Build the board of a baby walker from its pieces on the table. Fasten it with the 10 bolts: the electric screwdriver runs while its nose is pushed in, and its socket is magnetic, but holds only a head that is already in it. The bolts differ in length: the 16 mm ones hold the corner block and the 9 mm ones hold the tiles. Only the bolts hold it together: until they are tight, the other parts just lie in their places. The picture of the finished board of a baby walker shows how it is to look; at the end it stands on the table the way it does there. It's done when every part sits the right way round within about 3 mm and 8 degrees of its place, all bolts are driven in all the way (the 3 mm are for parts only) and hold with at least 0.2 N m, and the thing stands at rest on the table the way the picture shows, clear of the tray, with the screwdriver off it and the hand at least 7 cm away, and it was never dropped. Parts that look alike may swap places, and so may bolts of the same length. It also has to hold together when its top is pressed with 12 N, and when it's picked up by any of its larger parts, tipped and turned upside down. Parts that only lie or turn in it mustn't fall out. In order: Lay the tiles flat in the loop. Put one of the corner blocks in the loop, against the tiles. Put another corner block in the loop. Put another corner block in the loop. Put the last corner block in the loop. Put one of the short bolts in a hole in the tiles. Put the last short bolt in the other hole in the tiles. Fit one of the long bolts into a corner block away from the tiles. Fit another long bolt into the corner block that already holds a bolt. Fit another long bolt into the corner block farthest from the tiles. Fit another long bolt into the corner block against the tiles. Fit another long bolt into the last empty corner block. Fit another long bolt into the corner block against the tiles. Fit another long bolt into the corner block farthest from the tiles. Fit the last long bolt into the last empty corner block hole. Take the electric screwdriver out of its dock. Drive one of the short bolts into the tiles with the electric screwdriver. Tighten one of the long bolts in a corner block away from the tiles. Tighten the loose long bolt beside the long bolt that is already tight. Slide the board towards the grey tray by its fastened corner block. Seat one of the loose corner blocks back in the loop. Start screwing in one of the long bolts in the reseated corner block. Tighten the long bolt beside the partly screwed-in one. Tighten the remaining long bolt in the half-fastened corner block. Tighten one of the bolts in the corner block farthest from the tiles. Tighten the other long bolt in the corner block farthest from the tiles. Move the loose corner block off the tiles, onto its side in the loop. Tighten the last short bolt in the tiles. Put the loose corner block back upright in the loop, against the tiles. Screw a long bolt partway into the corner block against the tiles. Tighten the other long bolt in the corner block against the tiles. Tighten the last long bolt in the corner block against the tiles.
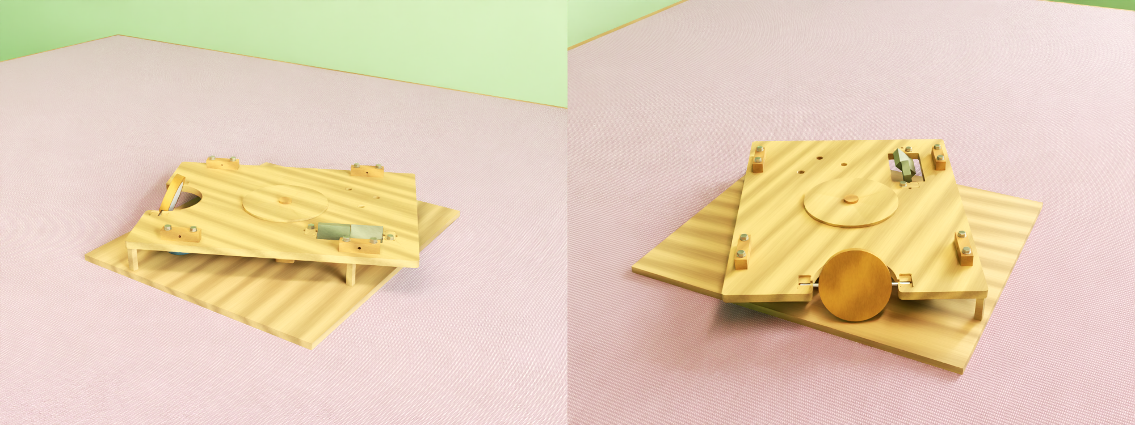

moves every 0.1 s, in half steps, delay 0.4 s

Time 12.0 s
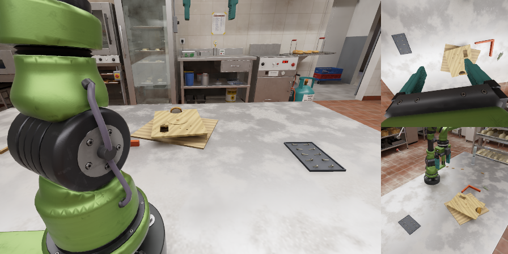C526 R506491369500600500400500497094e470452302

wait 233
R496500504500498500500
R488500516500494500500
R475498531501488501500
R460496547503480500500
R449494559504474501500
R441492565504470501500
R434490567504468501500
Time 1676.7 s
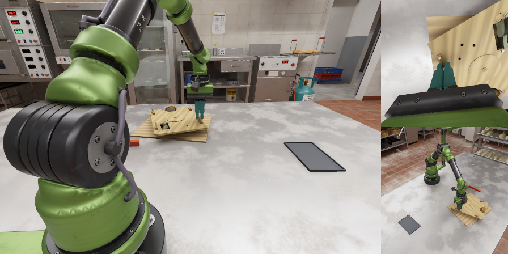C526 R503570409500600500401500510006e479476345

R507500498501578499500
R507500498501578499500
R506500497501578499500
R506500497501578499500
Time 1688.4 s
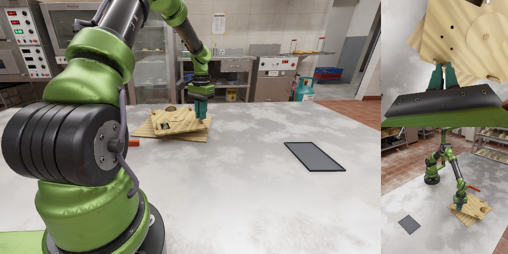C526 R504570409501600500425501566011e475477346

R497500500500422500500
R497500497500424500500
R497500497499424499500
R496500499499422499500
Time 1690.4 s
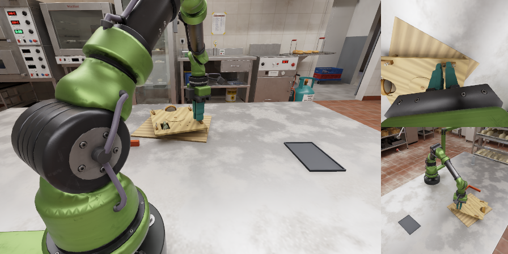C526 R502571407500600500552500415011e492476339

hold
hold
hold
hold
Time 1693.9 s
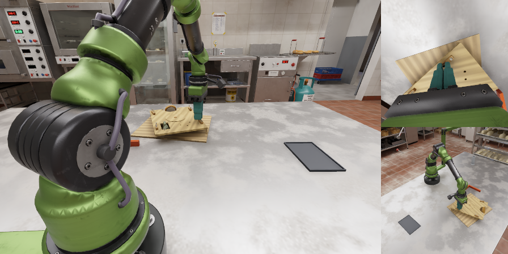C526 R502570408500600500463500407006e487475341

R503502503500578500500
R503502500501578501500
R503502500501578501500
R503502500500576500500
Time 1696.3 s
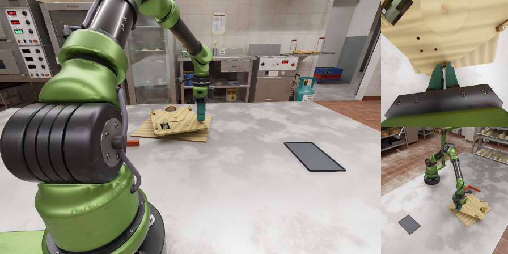C526 R505571407500600500517500598011e468478348

R499498504500426500500
R500500506500422500500
R500500506500422500500
R499500504500422500500
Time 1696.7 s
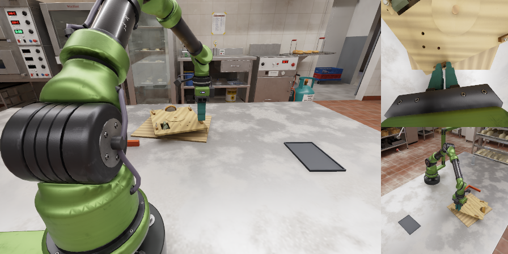C526 R505571408500600500494500600011e469478348

R497500503500424500500
R497500503500424500500
R497500503500422500500
R496500502500422500500
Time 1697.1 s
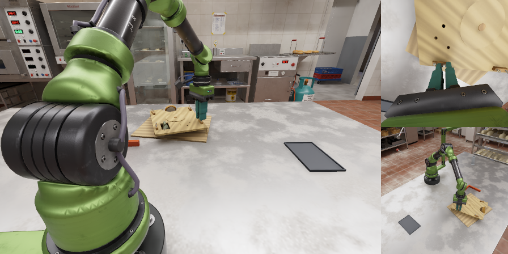C526 R505571409500600500440500580011e474477347

R496500502500422500500
R497498500500424500500
R496498499500424500500
R494500497499422499500
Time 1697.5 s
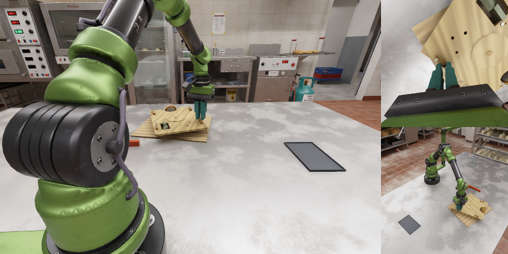C526 R504571409500600500406500535011e477477346

R496502496499422499500
R497500497500422500500
R497500497500422500500
R496500499500422500500
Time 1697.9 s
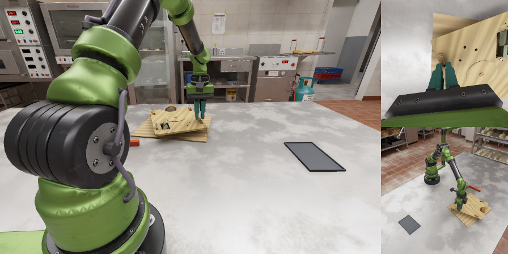C526 R503571409500600500402500479011e481476344

R496500499500424500500
R500500497500424500500
R498500496500422500500
R498500496500422500500
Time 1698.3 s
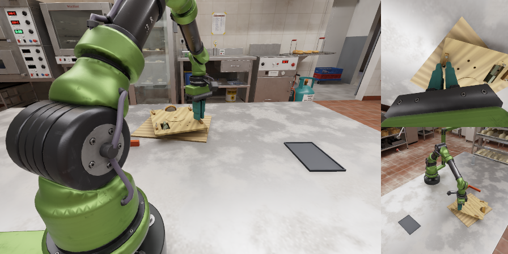C526 R502571409501600500430501429011e484476343

R498500496499422499500
R501502496499422499500
R503502497500424500500
R503500497500424500500
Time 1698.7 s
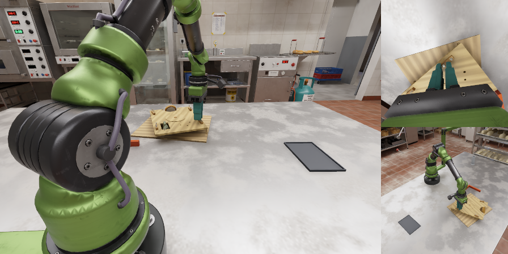C526 R502571408500600501479501402011e487475341

R500500497500430500500
R501500496500446500500
R500500497500466500500
hold
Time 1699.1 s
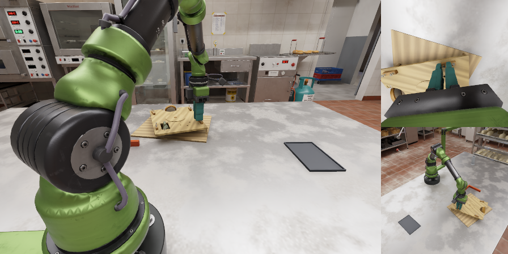C526 R502571407500600500535500406011e491476340

R500500500
hold
hold
hold
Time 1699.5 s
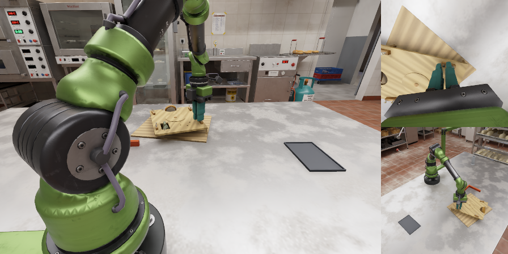C526 R502571407500600501565500424011e493476338

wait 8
R500500500500500500497
hold
hold
hold
R500500500500500500497
hold
R500500500500504500500
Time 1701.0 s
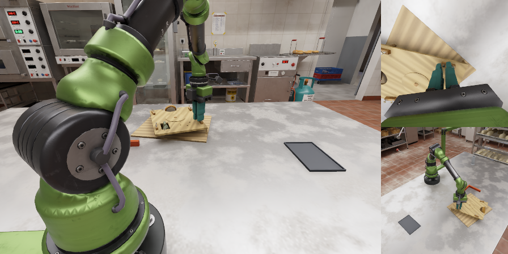C526 R502571407500600500565500424011e493476338

R500498500500518500508
R500498500500536500500
R500498503500556500500
R499498504500572500500
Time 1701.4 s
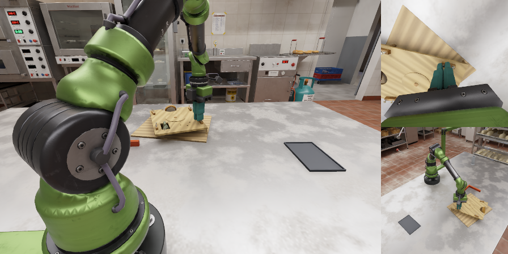C526 R502571407500600500565500424006e493476338

R499498504500578500500
R499500504500578500500
R500500506500576500500
R500500506500576500500
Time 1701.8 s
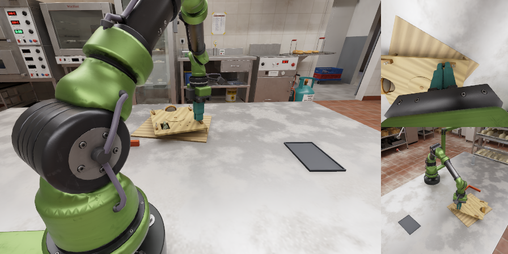C526 R502571407500600500544500410006e492476339

R502500504500578500500
R502500504500578500500
R502498504500578500500
R502498504500578500500
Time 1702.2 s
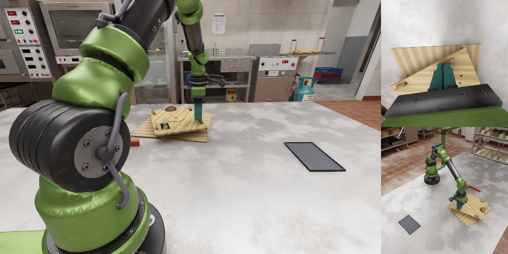C526 R502571408500600500488500401006e488476341

R502498504501578499500
R503498503501576499500
R503498503501576501500
R503498503501578501500
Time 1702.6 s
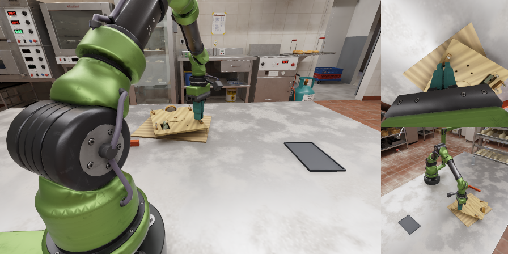C526 R502571409500600500436500423006e485476343

R503498500500578500500
R503498500500578500500
R503498500500578500500
R504498498500576500500
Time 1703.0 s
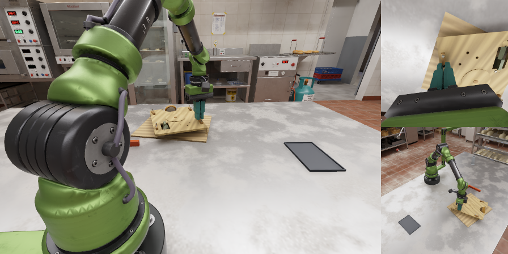C526 R503571409500600500405500470006e481476344

R504500498500576500500
R504500498500578500500
R504498498500578500500
R504498498501578499500
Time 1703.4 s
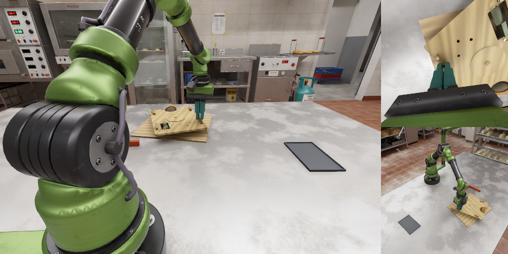C526 R504571409500600500404500527006e478476346

R503498497501578499500
R501498496500576500500
R503500494500576500500
R503500494500574500500
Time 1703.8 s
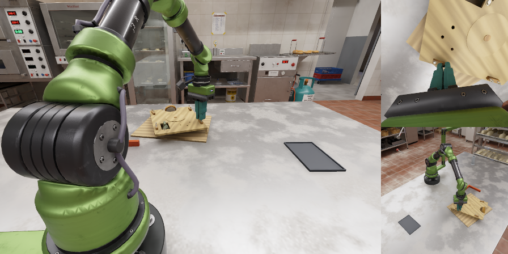C526 R504571409500600500434500575006e475477347

R501498496500560500500
R501498496500540500515
R503498497500520500505
R501498499
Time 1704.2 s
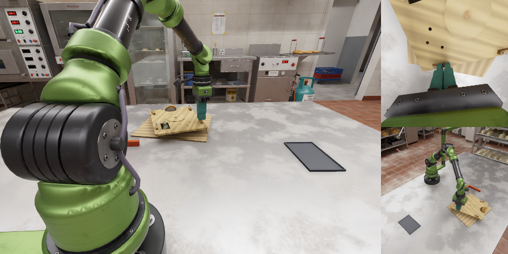C526 R505571408500600500484500599006e471478348

hold
hold
hold
R499500501500494500500
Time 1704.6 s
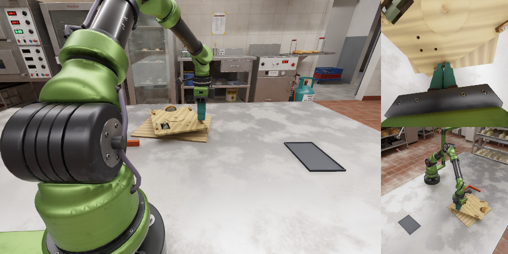C526 R505571407500600500517500599006e468478348

R499500501500480500500
R500500503500464500500
R500500503500444500500
R500500503500428500500
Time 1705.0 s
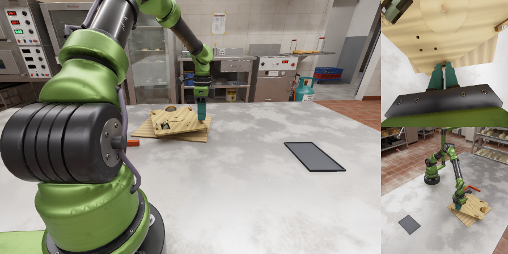C526 R505570407500600500517500599011e468478348

R499500504500422500500
R499500504499422499500
R499500504499422499500
R497500503500424500500
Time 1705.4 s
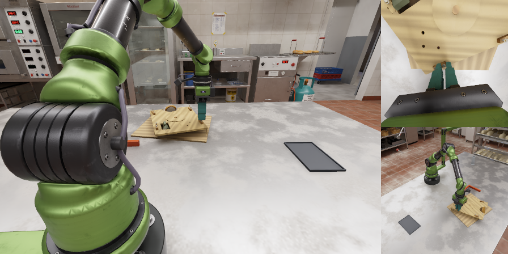C526 R505571408500600500491500600011e470477348

R497500503500424500500
R496502502500422500500
R494500503500422500500
R496498502500422500500
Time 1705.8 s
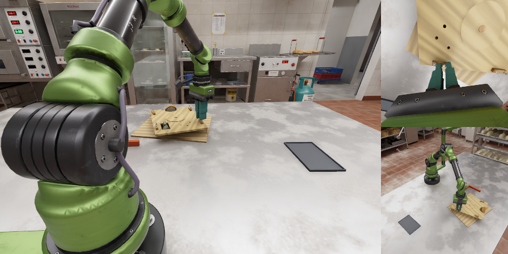C526 R505571409501600500438501579011e474477347

R497498500500422500500
R496500499500424500500
R497500500500424500500
R497500500500422500500
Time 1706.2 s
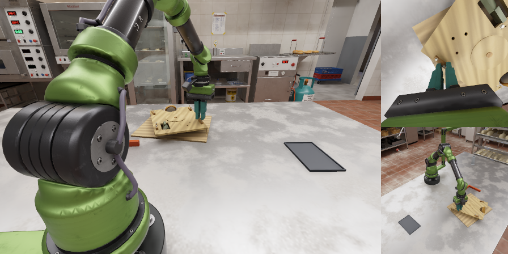C526 R504571409501600500406500533011e478476346

R496500499500422500500
R497500497499422499500
R497500497499422499500
R497500497500424500500
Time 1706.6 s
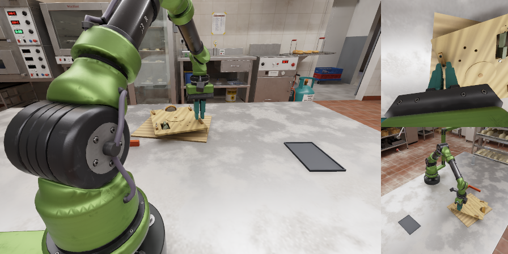C526 R503570409500600500403500476011e481476344

R498500496500424500500
R500500497500422500500
R500500497500422500500
R500502497500422500500
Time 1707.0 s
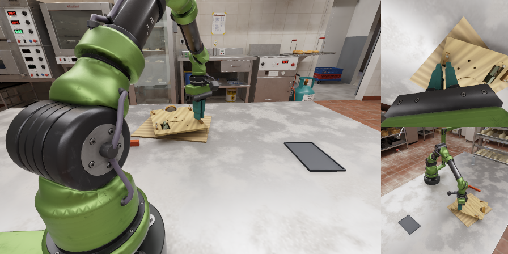C526 R502570409501600500432501427011e485476343

R498500496500422500500
R500500494499424499500
R503500494499424499500
R503502494500428500500
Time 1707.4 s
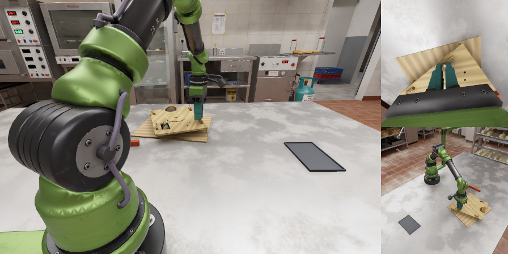C526 R502570408500600500482500402011e488476341

R501500496500442500500
R500500500500458500500
hold
R500500500500494500500
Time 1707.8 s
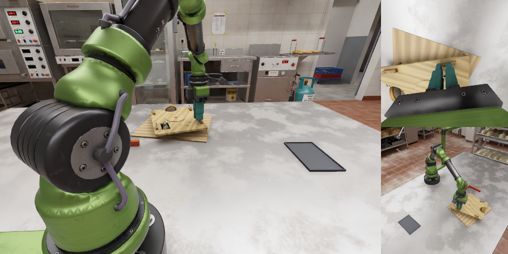C526 R502570407501600500538500407011e491476340

hold
hold
hold
hold
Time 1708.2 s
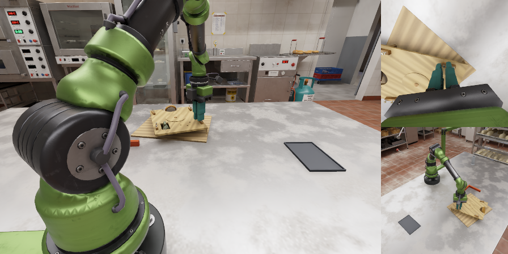C526 R502571407500600500565500424011e493476339

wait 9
R500500500500500500497
R500500500500500500508
hold
hold
R500500500500500500508
R500500500500500500497
R500500500500500500497
hold
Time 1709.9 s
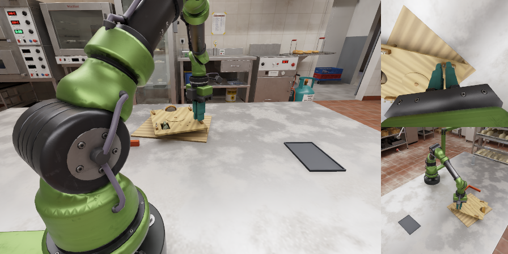C526 R502571407501600500565500424011e493476339

hold
hold
hold
R500500500500514500500
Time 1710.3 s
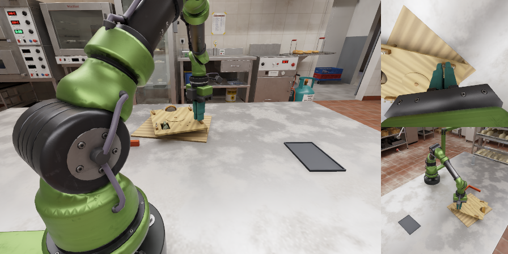C526 R502571407501600500565500424006e493476339

R497500500500530500500
R497500500500550500500
R496500502499566501500
R497500503500576503500
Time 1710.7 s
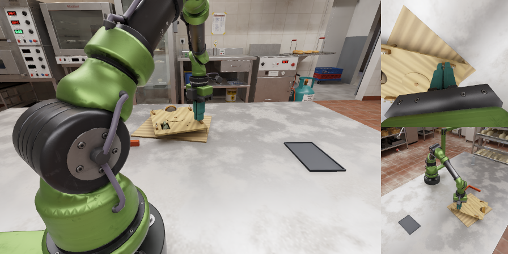C526 R502571407501600500565500424006e493476339

R497500503501578501500
R499500504500578500500
R499500504500578500500
R500500506500578500500
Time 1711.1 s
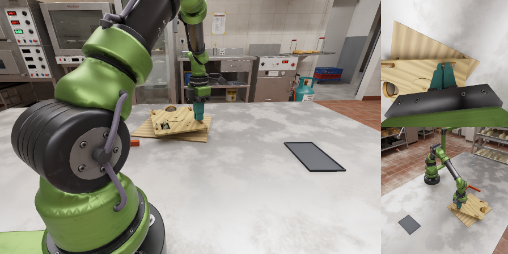C526 R502571407501600500536500407006e491476339

R500500506500576500500
R500498506501576501500
R502498504501578501500
R502498504501578501500
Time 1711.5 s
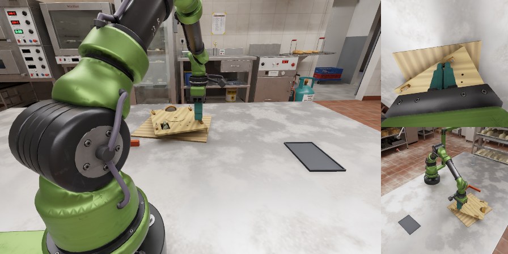C526 R502571408501600500479500402006e488475341

R502498504500578500500
R502498504500576500500
R503500503500576500500
R503500500500578500500
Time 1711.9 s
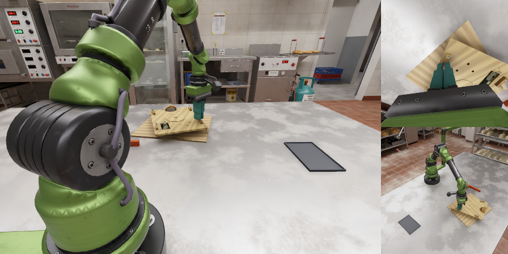C526 R502571409500600500430500429006e484476343

R503500500500578500500
R504500498501578501500
R504500498501578501500
R504500498500578500500
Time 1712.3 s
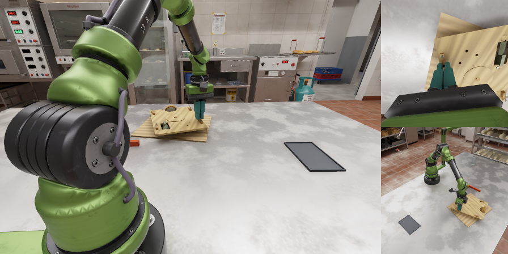C526 R503571409500600500402500478006e481476344

R504500498499578499500
R504500498500576500500
R504502496500576500500
R504502496500578500500
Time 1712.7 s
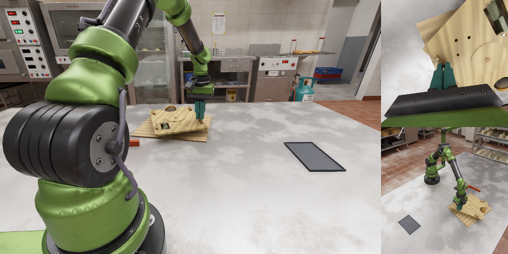C526 R504571409500600500406500535006e478476345

R503502494500578500500
R503502494501578499500
R504500496499576499500
R504500496499564499500
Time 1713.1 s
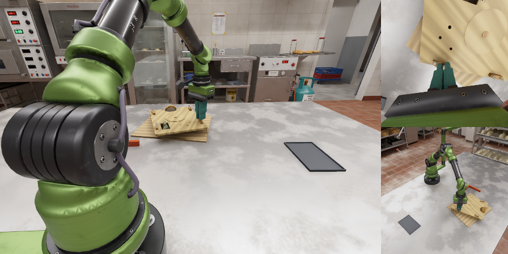C526 R504571409500600500440500580006e474477347

R504500496500548500505
R506500497500528500500
R504500498
hold
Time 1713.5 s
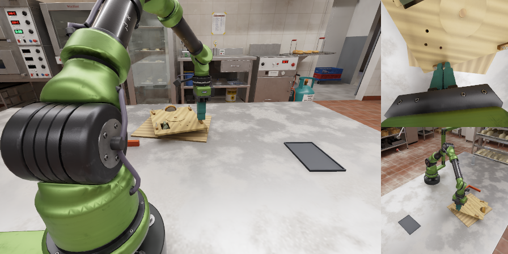C526 R505571408500600500493500600006e470477348

hold
R500500500501486499500
R499500501500470500500
R499500501500450500500
